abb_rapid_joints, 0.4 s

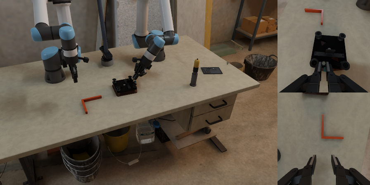R joints -6 -15 125 110 90 -96, 431 -327 961, 0 0 -100, 100 0 0, 40. L joints 11 5 134 146 55 -77, 416 74 864, -3 -58 -82, -100 0 3, 11. Camera 1672 -469 1715, -74 33 -59, 40 91 1
T_ROB_R: MoveAbsJ [-6.3,-15.2,124.8,109.7,90.1,-96.4], vmax, fine, tool0;
T_ROB_R: g_MoveTo 39.7;
T_ROB_L: MoveAbsJ [11.0,5.3,134.2,145.9,55.1,-76.6], vmax, fine, tool0;
T_ROB_L: g_MoveTo 10.6;

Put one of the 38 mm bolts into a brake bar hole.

T_ROB_L: MoveAbsJ [10.9,6.7,134.8,148.0,55.1,-76.6], vmax, fine, tool0;
T_ROB_L: g_MoveTo 0.0;
